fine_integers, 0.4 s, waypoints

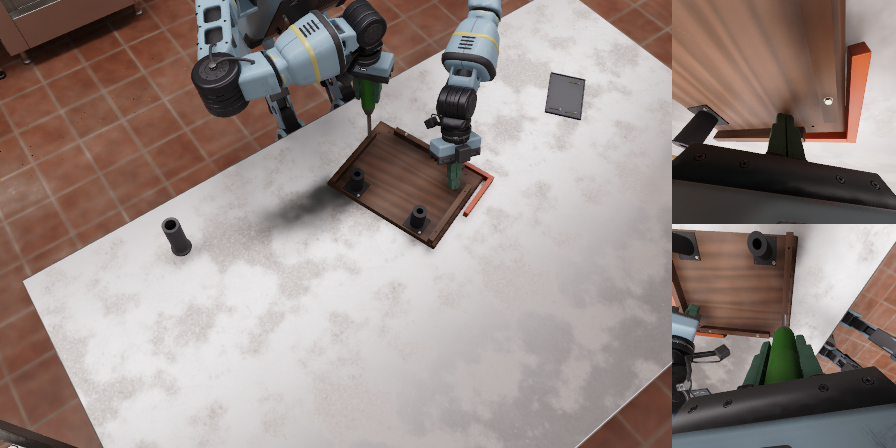R 438 -102 949, 6 7 -100, -81 -57 -9, 33. L 676 -10 792, 42 -20 -89, 26 96 -9, 0. Base. Camera 1117 -696 1961, -39 29 -88, 59 81 1
43792,-10233,94927,-27108,14018,-403,3300,67634,-1002,79200,3255,26554,-2084,0,0,0,0

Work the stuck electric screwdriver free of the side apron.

44024,-10280,94916,-26635,13792,-860,2322,67633,-1047,79059,3252,26577,-2091,500,-21,-19,-6
